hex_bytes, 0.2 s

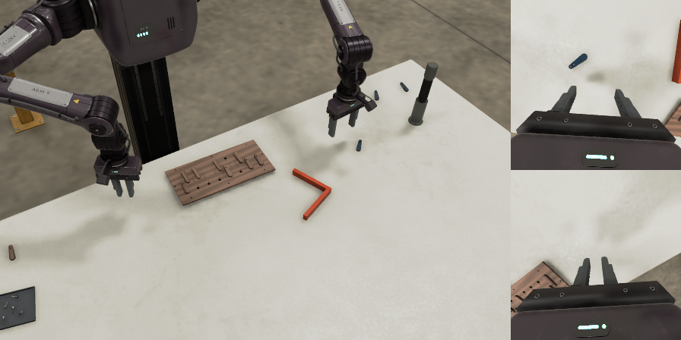R -355 1062 896, 0 100 0, -100 0 5, 21. L 270 1076 1170, -1 100 0, -82 0 -57, 72. Base. Camera 1148, 0 74 68, 100 0 0

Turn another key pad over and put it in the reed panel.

91A9D77CF7EE7F49C9CEE9166FC83A7F98013D557C800800800
